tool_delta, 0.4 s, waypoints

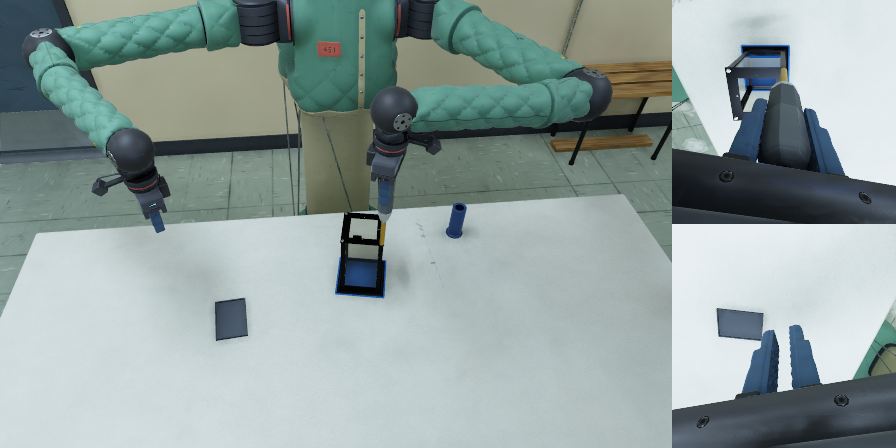R -408 842 820, 0 100 0, -50 -1 86, 12. L 105 762 831, 0 100 -1, -33 -1 -94, 32. Base. Camera 1114, 0 72 70, 100 1 0

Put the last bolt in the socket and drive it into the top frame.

R500500500 L500500505501500500486 B500500500
